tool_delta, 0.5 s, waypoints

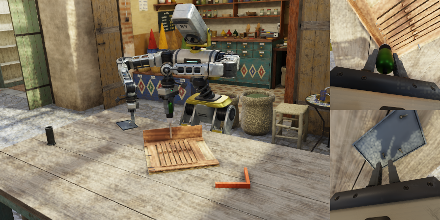R -233 642 1837, 0 100 0, -10 0 99, 16. L -8 489 1520, -1 100 -1, -60 -1 -80, 36. Base. Camera 677, -2 30 95, 100 6 0

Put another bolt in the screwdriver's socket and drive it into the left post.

R509502512500500500495 L500500499500500500490 B500500500
